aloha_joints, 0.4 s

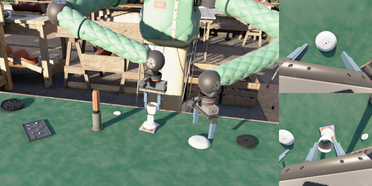R joints 83 26 -105 102 80 -73 88, 708 15 118, -1 1 -100, -17 -99 -1, 46. L joints 72 47 -94 99 74 -75 -5, 766 238 72, 0 0 -100, -86 -50 0, 110. Torso joints 755. Base. Camera 1753 144 668, -89 -16 -42, -19 98 3
[1.262, 0.813, -1.638, 1.732, 1.298, -1.317, -0.080, 1.00, 1.457, 0.457, -1.833, 1.788, 1.396, -1.278, 1.534, 0.42, 0.755, 0.000, 0.000, 0.000]

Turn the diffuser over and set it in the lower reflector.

[1.261, 0.813, -1.639, 1.730, 1.299, -1.316, -0.081, 1.00, 1.440, 0.465, -1.841, 1.793, 1.378, -1.270, 1.537, 0.33, 0.755, 0.000, 0.000, 0.000]
